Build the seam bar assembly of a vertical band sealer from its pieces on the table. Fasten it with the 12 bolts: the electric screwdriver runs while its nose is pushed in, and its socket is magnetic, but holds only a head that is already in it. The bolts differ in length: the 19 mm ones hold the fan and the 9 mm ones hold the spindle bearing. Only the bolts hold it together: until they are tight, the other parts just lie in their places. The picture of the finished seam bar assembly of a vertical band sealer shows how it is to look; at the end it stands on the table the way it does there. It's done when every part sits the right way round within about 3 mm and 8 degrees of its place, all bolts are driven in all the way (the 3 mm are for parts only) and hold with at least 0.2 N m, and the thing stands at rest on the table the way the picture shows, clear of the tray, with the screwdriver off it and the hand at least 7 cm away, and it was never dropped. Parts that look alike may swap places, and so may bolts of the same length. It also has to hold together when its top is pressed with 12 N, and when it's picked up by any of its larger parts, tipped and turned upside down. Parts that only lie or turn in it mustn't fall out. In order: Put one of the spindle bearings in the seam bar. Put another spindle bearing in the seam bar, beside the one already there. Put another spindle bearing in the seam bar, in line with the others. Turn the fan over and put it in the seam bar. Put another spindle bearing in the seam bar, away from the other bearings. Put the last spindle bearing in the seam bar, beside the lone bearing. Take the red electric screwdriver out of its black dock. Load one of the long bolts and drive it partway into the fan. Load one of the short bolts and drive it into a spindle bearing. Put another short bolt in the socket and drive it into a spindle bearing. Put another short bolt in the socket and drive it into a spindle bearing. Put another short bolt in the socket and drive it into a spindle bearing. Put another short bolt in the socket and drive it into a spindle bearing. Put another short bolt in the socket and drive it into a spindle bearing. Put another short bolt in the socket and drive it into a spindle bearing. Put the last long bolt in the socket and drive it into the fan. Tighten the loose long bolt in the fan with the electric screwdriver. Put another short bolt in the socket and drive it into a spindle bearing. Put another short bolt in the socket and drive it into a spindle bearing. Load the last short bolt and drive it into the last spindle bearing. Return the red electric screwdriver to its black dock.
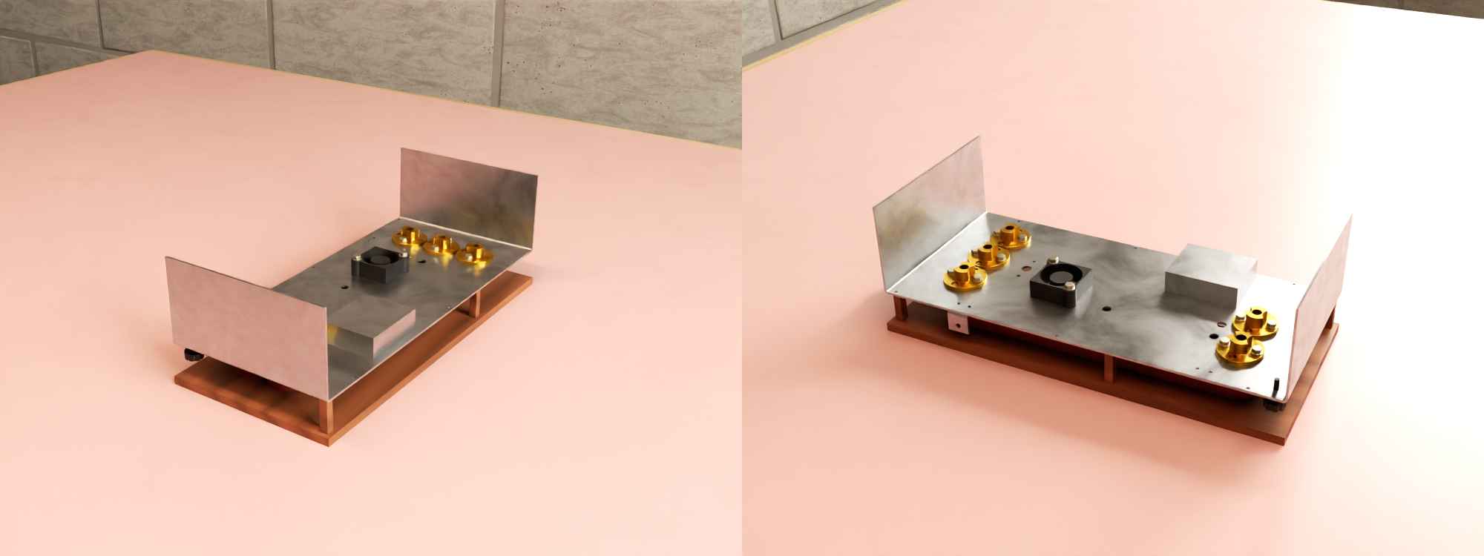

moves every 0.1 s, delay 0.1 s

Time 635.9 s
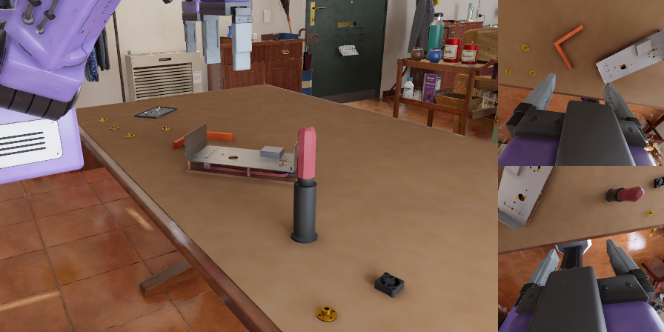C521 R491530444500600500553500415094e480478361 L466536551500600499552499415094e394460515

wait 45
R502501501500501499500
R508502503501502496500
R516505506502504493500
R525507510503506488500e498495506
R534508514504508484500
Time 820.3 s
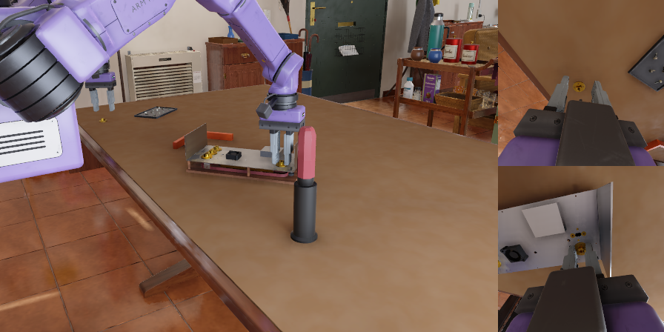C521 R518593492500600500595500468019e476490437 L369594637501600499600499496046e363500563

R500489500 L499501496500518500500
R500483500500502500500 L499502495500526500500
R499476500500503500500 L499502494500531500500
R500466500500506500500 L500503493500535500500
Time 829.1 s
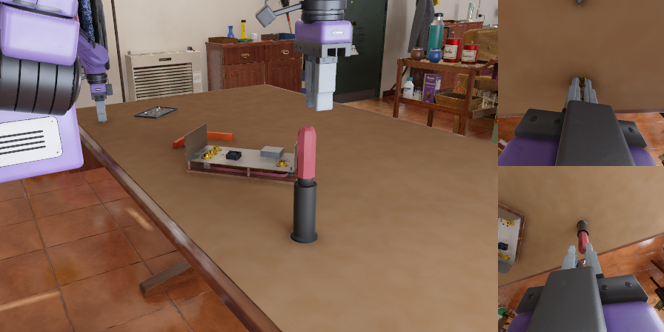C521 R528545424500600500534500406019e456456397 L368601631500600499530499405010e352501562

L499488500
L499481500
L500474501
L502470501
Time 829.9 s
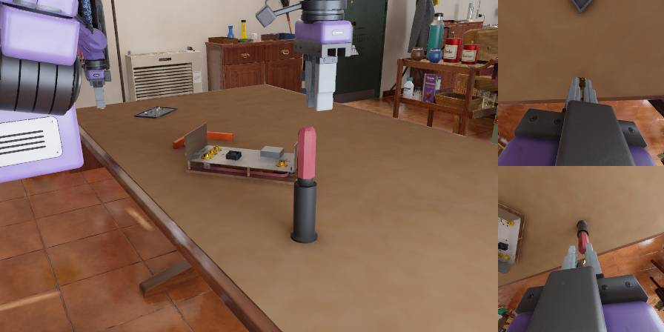C521 R528545424500600500534500406019e456455397 L368587631500600499530499405010e352492559

hold
hold
hold
hold
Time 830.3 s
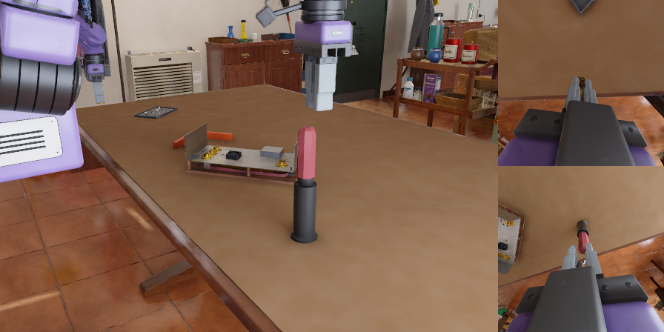C521 R528545424500600500534500406019e456456397 L368585631500600499530499405010e353491558

hold
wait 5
R500500498 L503499500 B500500493
R499500490500502500500 L513499501500502500500 B500500479
R498500477500505500500 L531499501500504500500 B500500460
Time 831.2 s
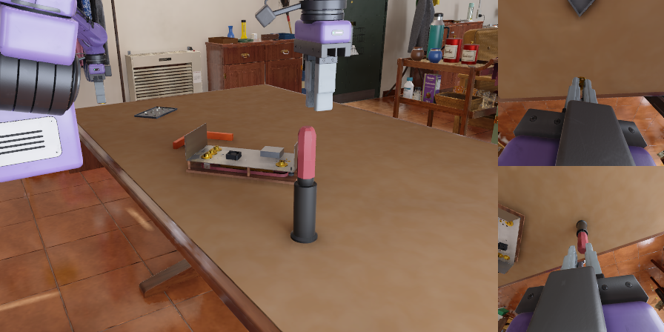C521 R528545420500600500532500405019e455456395 L373585632500600499528499404010e357491559

R497501464500507500500 L549499500500507500500 B500500445
R495501458500508500500e487496496 L557498497501508500500 B500500436
R492501462500507500500e487497508 L553499494501507500500 B500500432
R492499473500506500500e490498515 L538500494501505500500 B500500433
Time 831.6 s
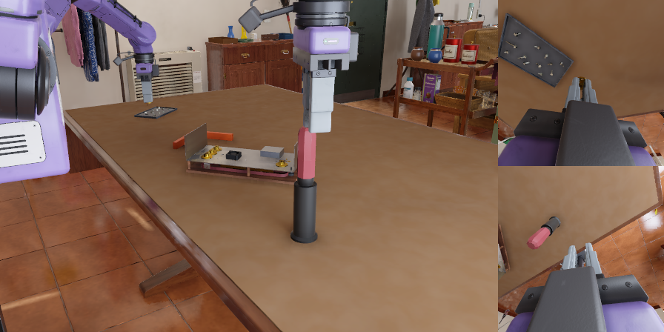C521 R520545384500600500506500400019e444454382 L424585628499600499503499400010e388492562

L520500496500503499500 B500500439
R499499500500500500500e500500502 L499501500500500499500 B500500450
R505500513500497500500e504501496 L480500506500497499500 B500500465
R512500526500494500500e509502495 L462500513500494500500 B500500483
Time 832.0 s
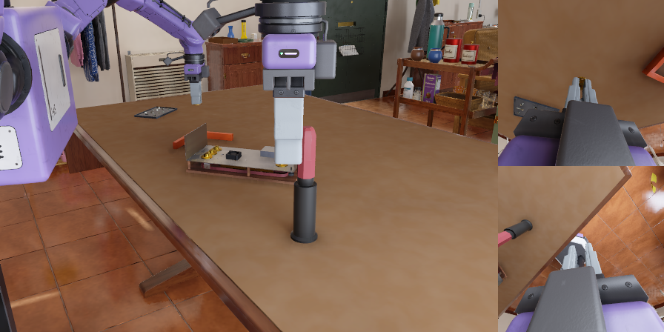C521 R510545362500600500490500401019e435454375 L456585618500600500486500401010e408493560

R517499535499492500500 L449500518499493500500
R518499537499492500500e514504501 L447501519499492500500
R514499530500494500500 L457501515499494500500
R509500518501496500500 L473501508
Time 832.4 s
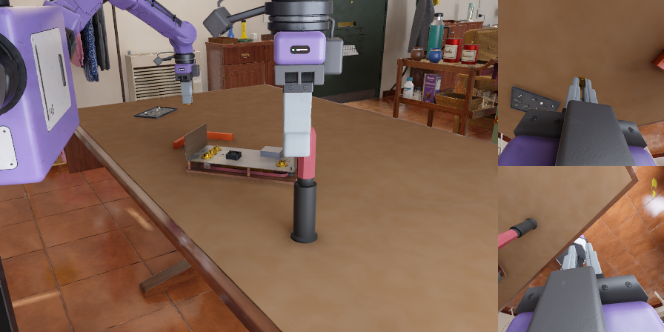C521 R515545372500600499497499400019e438455375 L442585624500600499494499400010e400491561

R505500508e503502495 L486498503
L494499500501499501500
hold
hold
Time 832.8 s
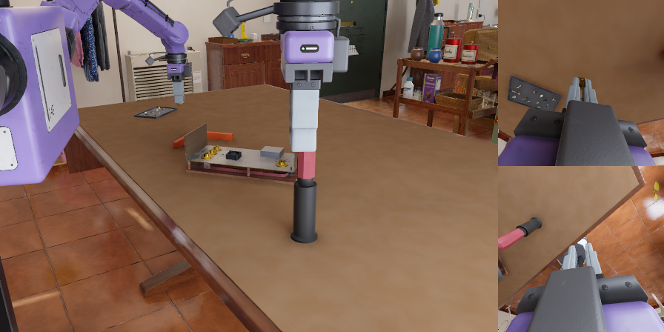C521 R516545374500600500499500400019e439456374 L438585624500600499495499400010e399491561

hold
hold
hold
hold
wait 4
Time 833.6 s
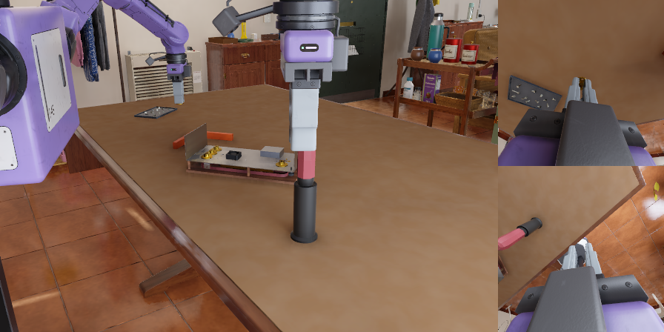C521 R516545375500600500499500400019e439456374 L438585624500600499495499400010e399491561

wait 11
L503500497500499500500
L508499492500497500500
L518499485500494500500
L528499478500492500500
L537500470500489500500
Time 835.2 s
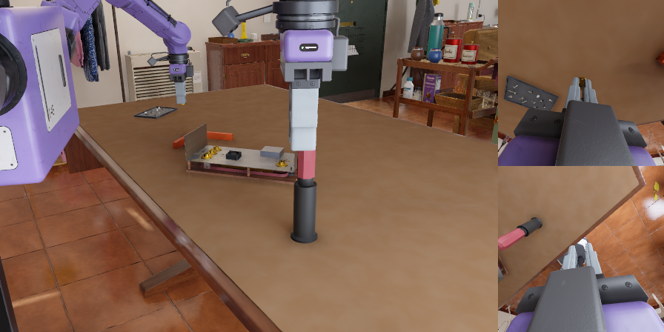C521 R516545375500600500499500400019e439456374 L443585621499600500501500400010e402489560

L544500463500486500500
L549500458500485500500
L551500456500484500500
L550500454499484499500
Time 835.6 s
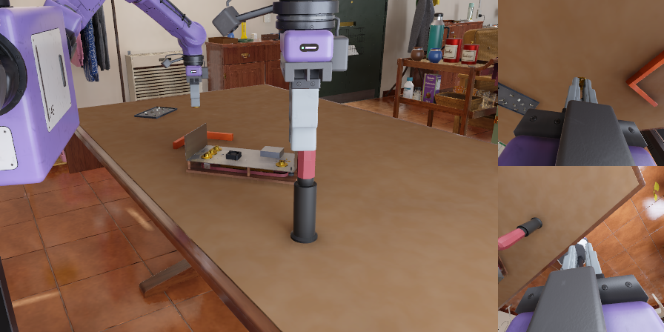C521 R516545375500600500499500400019e439456374 L458585608499600500517500401010e412485554

L548500452499484499500
L546500450499484499500
L544499448500484500500
L543499447500484500500
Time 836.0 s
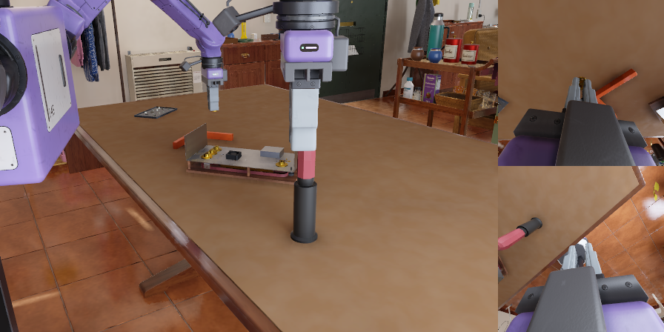C521 R516545375500600500499500400019e439456374 L473585592499600499535499406010e423481546

L542500446500484500500
L541499447499484499500
L539499447499484500500
L537498446499484500500
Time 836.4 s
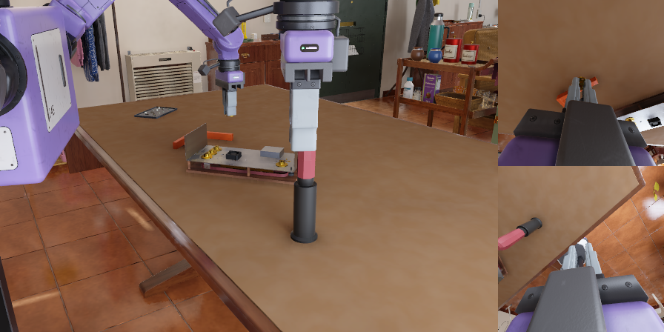C521 R516545374500600500499500400019e439456374 L487585575500600499551499414010e433479536

L535498444500484500500
L533498442500484500500
L532499440500484499500
L531500439500484499500
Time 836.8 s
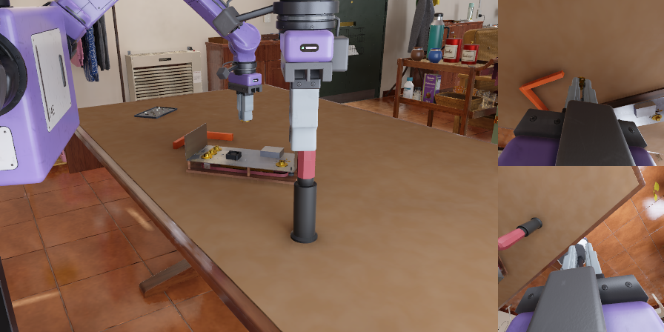C521 R516545374500600500499500400019e439456374 L498584556499600499566500425010e440478524

L531501439499484499500
L530501439499484500500
L529500439499484500500
L526499438500484500500
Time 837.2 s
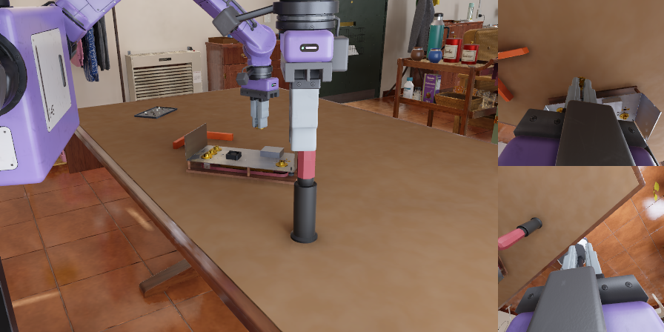C521 R516545375500600500499500400019e439456374 L508584536500600499579499439010e446479511

L522500437500484500500
L519500435500484500500
L518499435499484499500
L516501440499485499500
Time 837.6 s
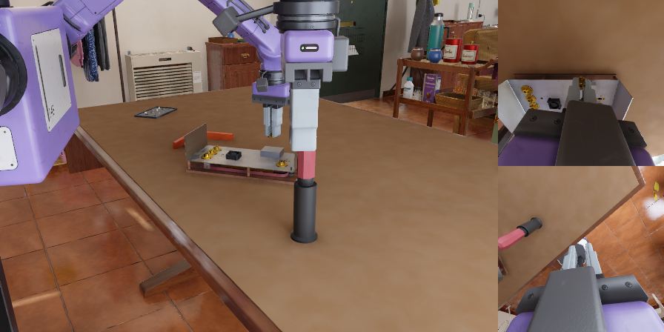C521 R516545374500600500499500400019e439456374 L515584515500600499589500454010e449481498

L514503448499487500500e505507480
L511508461500490500500e505508492
L508511474500493500500e506509502
L505513486
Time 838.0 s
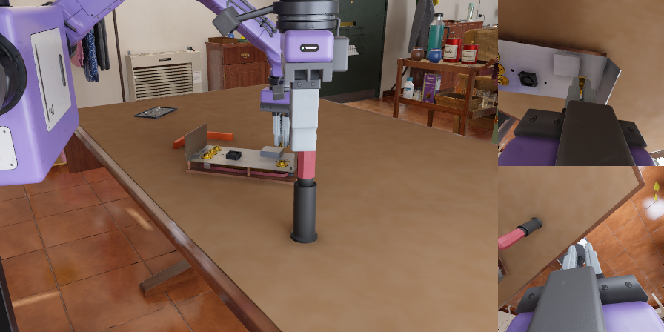C521 R516545374500600500499500400019e439456374 L519586500500600499594500466010e451484493

L502512493
L501510497
L500507499
hold
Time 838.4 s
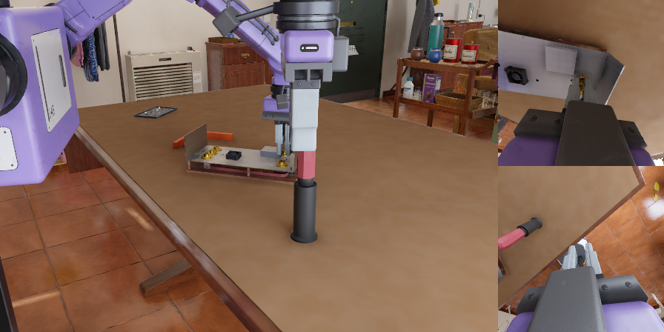C521 R516545374500600500499500400019e439456374 L520590499500600499594499467010e452486493

L500502501
L500501501
hold
hold
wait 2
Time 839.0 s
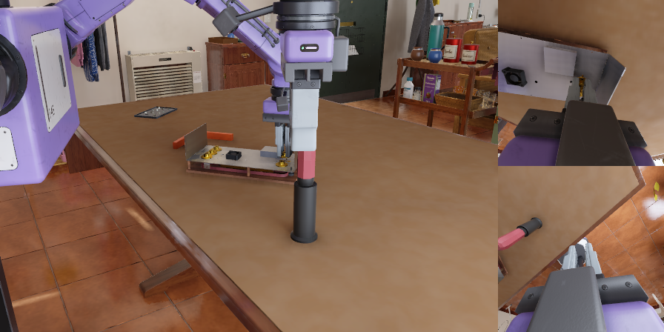C521 R516545374500600500499500400019e439456374 L520591499500600499594499467010e452486493

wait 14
L500501500
L500503500
L500505499
L500507500
L500507500
L500506500
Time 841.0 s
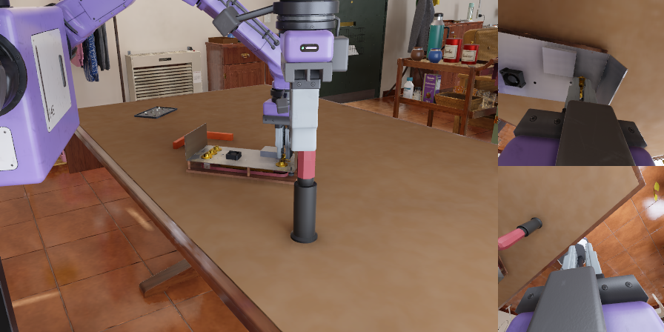C521 R516545374500600500499500400019e439456374 L520592499500600499594499467010e453487493

L500504500
L500503499
L500503499
L499503499
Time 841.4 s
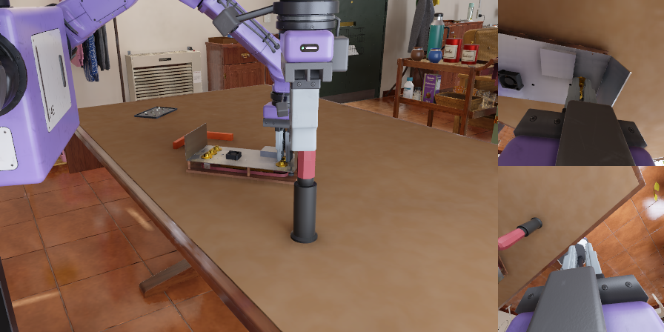C521 R516545374500600500499500400019e439456374 L520594499500600499594499467010e453488493

L500500500
hold
hold
hold
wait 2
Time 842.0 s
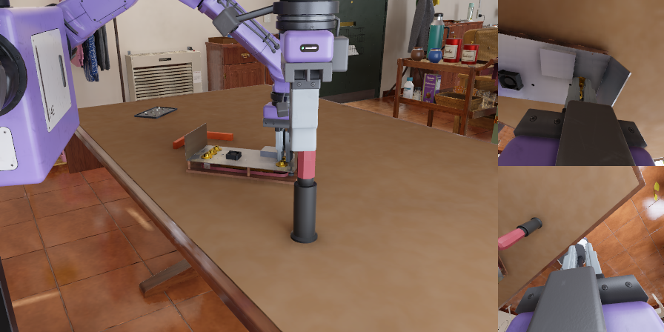C521 R516545374500600500499500400019e439456374 L520594499500600499594499467010e453488493

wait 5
L500500499500500500514
L500500499500500500509
hold
L500499500
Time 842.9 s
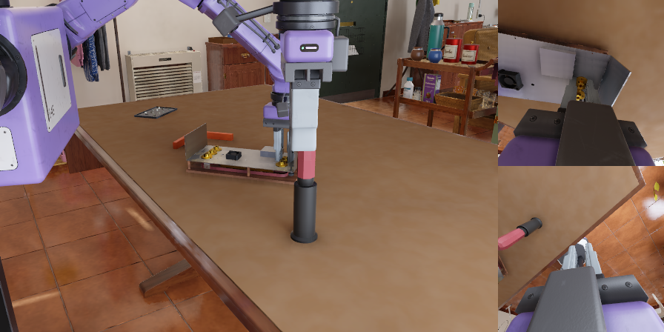C521 R516545374500600500499500400019e439456374 L520594498500600499594499467019e453488493

L500498501
L500497501
hold
hold
hold
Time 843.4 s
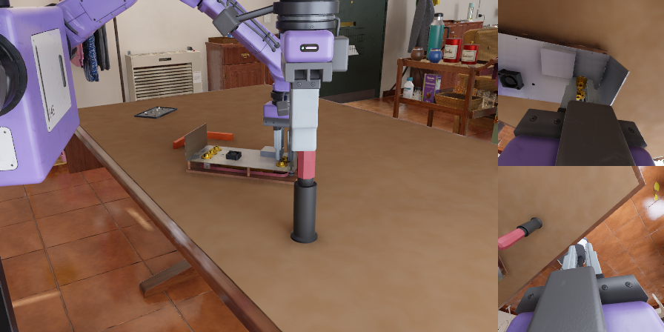C521 R516545374500600500499500400019e439456374 L520593499500600499594499467019e453488493

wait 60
R500500501500500500531
R501500506500498500500 L499498500
R502500512500496500500 L499496500
R504501523500492500500 L499493500
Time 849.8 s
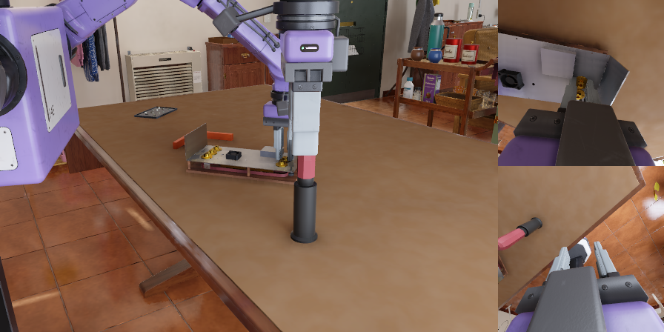C521 R516545375500600500500500400050e439456374 L520593499500600499594499467019e453487493

R506501532500489500500 L499489501
R508502543500485500500 L496485504
R510502551500482500500 L490483510500501500500
R510503557500480500500 L481482519500502500500
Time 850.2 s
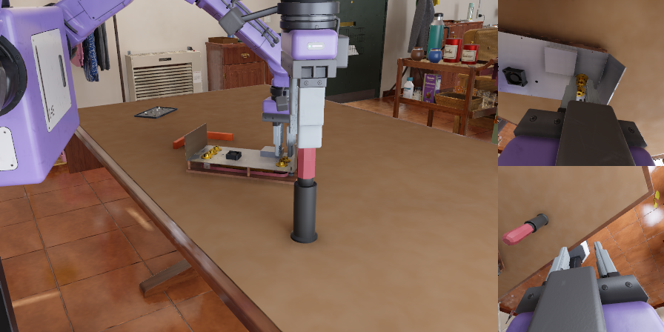C521 R518545386500600500513500401050e442457378 L519589499500600499594499467019e451484494

R510503560500480500500 L473482527500503500500
R509502560500480500500 L466483536500503500500
R509501559500480499500 L462483542500504500500
R508500553501482499500 L458484546500505501500
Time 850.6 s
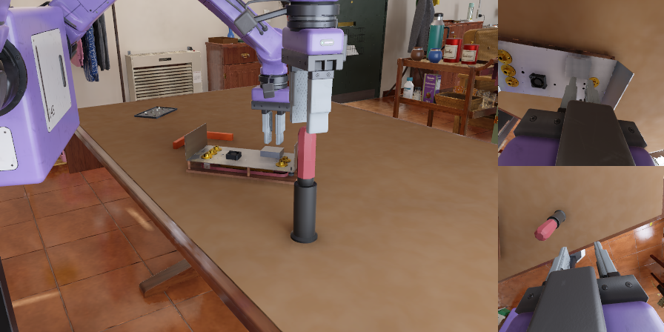C521 R522546405499600500535500406050e448460385 L511583508501600499593499464019e444475499

R507500545501484499500 L456483547500505501500
R505501534501488500500 L455484547500505501500
R503501523500492500500 L454484547500504501500
R501500513 L453484547500505501500
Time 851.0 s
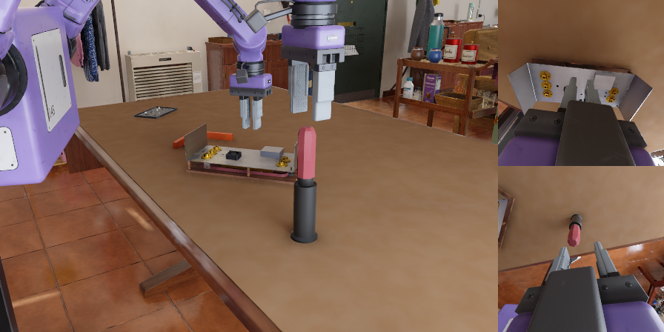C521 R524546420500600500551500414050e451463389 L497578524501600499591499459019e434467507

L452483548500505501500
L452483548500505500500
L453483549500505500500
L454483549501505501500
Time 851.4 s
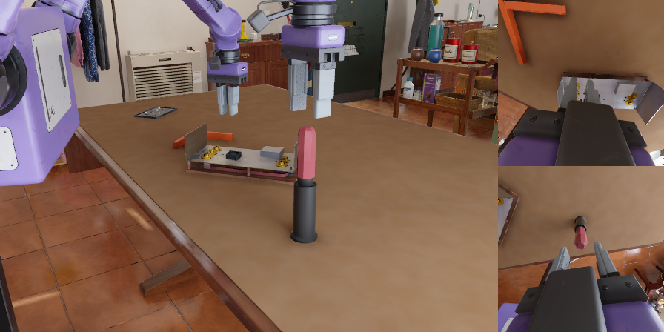C521 R524546422500600500553500415050e452463390 L481572539501600498589498454019e422461515

L454482549501505501500
L455482549501504501500
L454483549500504501500
L454484549500504501500e474496509
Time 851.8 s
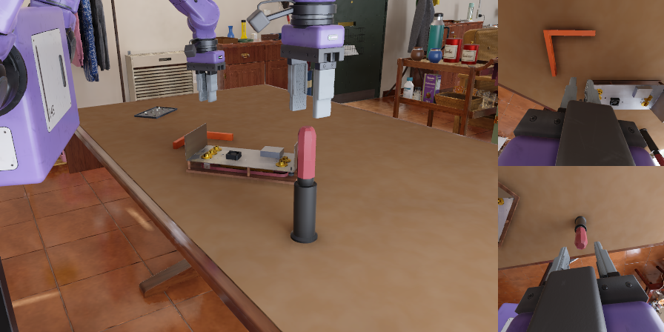C521 R524546422500600500553500415050e452463390 L467567555501600499586498449019e410458521

L455485548500505501500e484496501
L459486544501504501500e494496495
L465487539501504501500e500498494
L473490530e502499496
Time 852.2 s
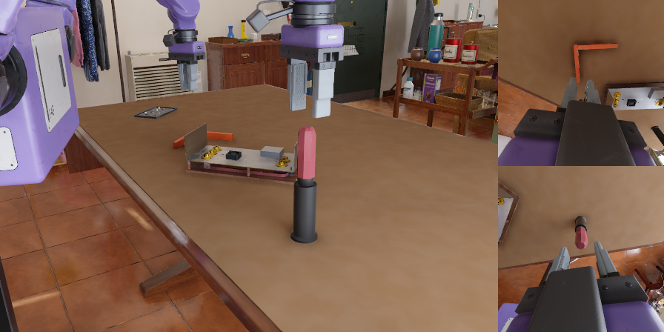C521 R524546422500600500553500415050e451463390 L453562570501600498584498445019e405457522

L481493522
L489496513501501500500e502500499
hold
hold
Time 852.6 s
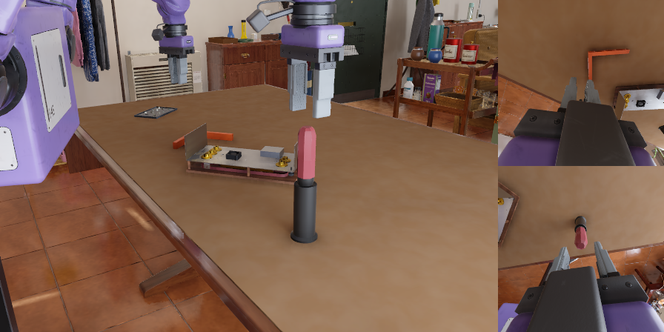C521 R524546422500600500553500415050e451463390 L446560577501600499582499443019e406457521

hold
hold
hold
hold
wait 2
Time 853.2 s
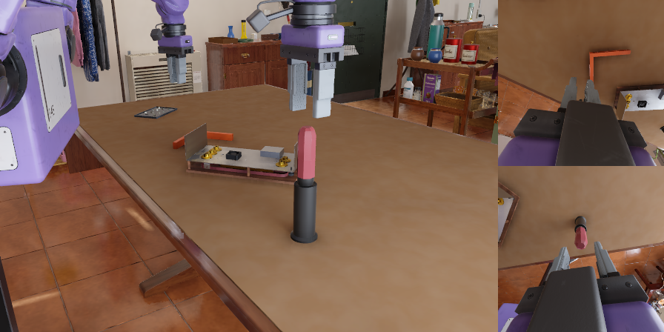C521 R524546422500600500553500415050e451463390 L446560577501600499582499443019e406457521

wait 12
R500501500500501500500
R500502500500507500500
R499504500500514500500
R499506499501524500500
R498509499500531500500
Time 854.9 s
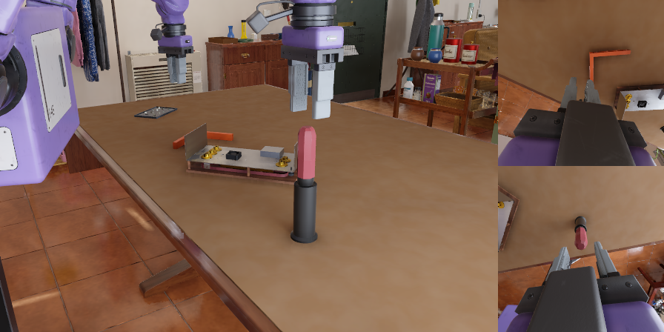C521 R524547422500600500545500410050e451463392 L446560577501600499582499443019e406457521

R499511499500534500500
R499515500500531500500
R500520500500522500500
R499526500500513500500
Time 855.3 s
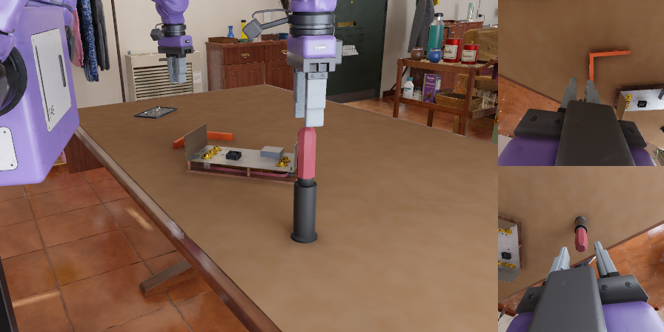C521 R524551422500600500510500401050e450464396 L446560577501600499582499443019e406457521

R500531499
R500534499
R500533499
R500531500
